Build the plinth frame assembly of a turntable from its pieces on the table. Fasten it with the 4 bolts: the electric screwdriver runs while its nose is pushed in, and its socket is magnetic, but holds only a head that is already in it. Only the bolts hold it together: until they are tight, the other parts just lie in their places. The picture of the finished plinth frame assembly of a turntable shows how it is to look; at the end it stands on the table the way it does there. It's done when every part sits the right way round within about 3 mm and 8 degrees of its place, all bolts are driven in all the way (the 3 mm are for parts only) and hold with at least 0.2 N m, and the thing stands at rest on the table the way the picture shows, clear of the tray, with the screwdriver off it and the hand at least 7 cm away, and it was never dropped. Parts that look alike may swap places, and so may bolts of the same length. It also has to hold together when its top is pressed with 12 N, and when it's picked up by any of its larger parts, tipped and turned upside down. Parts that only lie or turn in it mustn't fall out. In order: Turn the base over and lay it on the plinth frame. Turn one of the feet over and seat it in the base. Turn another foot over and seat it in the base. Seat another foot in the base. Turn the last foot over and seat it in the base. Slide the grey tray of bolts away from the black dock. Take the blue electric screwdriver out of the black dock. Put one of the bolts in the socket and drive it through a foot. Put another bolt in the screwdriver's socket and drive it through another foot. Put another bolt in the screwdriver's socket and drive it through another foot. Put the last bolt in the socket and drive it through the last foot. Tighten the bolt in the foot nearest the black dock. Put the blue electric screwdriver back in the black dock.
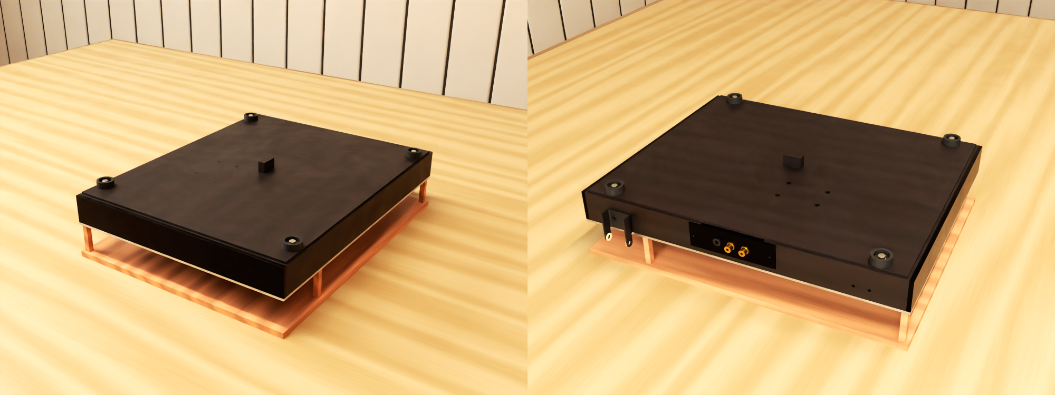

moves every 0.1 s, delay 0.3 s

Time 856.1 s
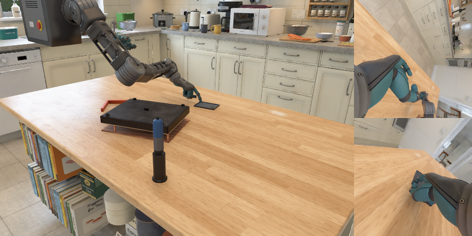C522 R511627624511599496586489450000t533578595i529611621m506540564r490538559e444570558 L425563723570499429449429451016t517475606i517431607m506456574r490460566e288533746

R492491502e504493491
R493484498501496502500i499478502
R492477493500495501500
R494471486499495499500i499510499
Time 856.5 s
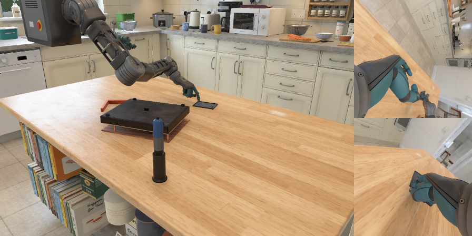C522 R510625624508600496587491452000t533578595i531599625m506540564r490538559e444569557 L425562723570499429449429451016t517475606i517431607m506456574r490460566e288533746

R495473486499495499500i502520497 L501500499
R495480489499496499500t499501499i501520497
R495489495i498515496
R497496498
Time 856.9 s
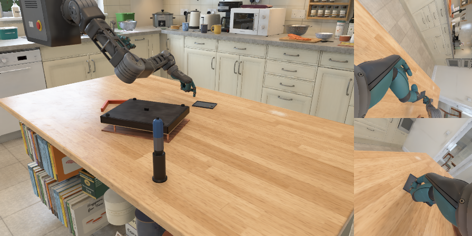C522 R507615621508600496590491457000t533577595i530590626m506540564r490538559e446564550 L424562724570500429449429451016t517475606i517431607m506456574r490460566e288533746

hold
hold
R501500500i500501500
hold
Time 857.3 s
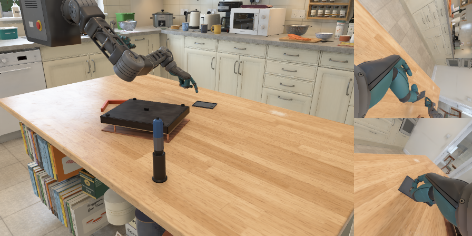C522 R505611618509600496591490460000t532578594i529609622m506540564r490538559e446561545 L424562724570500429449429451016t517475606i517431607m506456574r490460566e288533746

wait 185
R500498500
R500495501
R500489501
R500481501
R500475501
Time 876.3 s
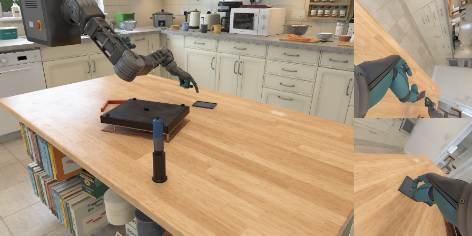C522 R506611618509600496591490459000t532578594i529610621m506540564r490538559e446561545 L424562723570500429449429451016t517475606i517431607m506456574r490460566e288533746

R501474500e507491498
R501477499
R500483499500500500500
R499490500
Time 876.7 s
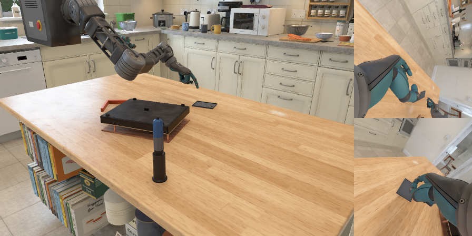C522 R506604619509600496591490459000t532578594i529610621m506540564r490538559e447559545 L424562723570500429449429451016t517475606i517431607m506456574r490460566e288533746

R499495500
hold
hold
hold
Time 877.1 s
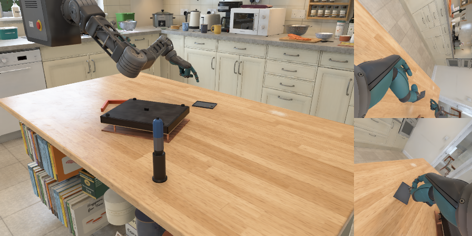C522 R506597619509600496591490460000t532578594i529610621m506540564r490538559e449557544 L424562723570500429449429451016t517475606i517431607m506456574r490460566e288533746

hold
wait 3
B500500496
B500500489
B500500480
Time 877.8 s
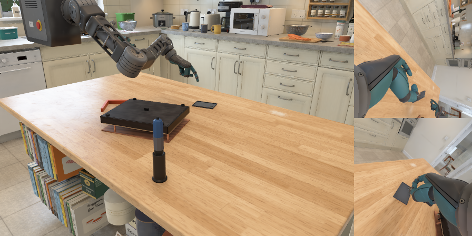C522 R506596619509600496591490459000t532578594i529610621m506540564r490538559e449557544 L424562723570500429449429451016t517475606i517431607m506456574r490460566e288533746

B500500471
B501500462
B501500454
R501500500 B501501447
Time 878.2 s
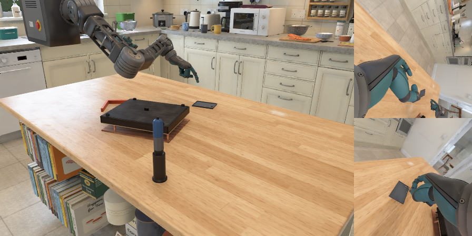C522 R506596614509600496590490457000t532578594i529610621m506540564r490538559e447557541 L427562721568500427448429452016t517475606i517431607m506456574r490460566e292533748

B500501440
B500500433
B501499428
B501500423
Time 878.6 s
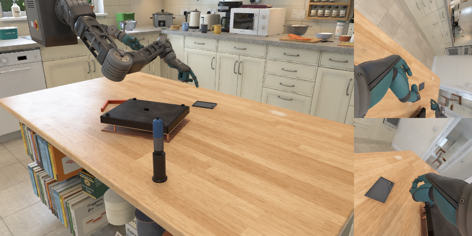C522 R503596591508600495583490444000t532578594i529610621m506540564r490538559e437557529 L441562709557500418442429460016t517475606i517431607m506456574r490460566e308533754

B501501419
B501501415
B501500413
B501500412
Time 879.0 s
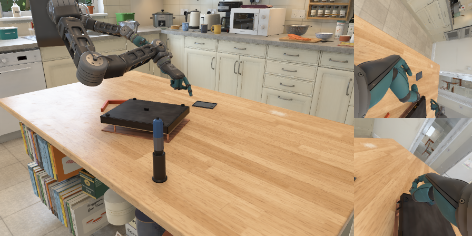C522 R496596563507600493571490431000t532578594i529610621m506540564r490538559e417557513 L456562690541499409435429471016t517475606i517431607m506456574r490460566e336533758

B501501412
B501501412
B501501414
B501500416
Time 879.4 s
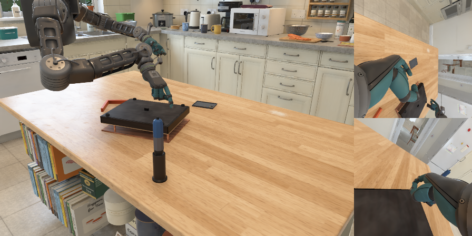C522 R475596525505600492550490414000t532578594i529610621m506540564r490538559e389557499 L471562657514499401430429490016t517475606i517431607m506456574r490460566e370533757

B501500420
B500501424
B500501429
B501501435
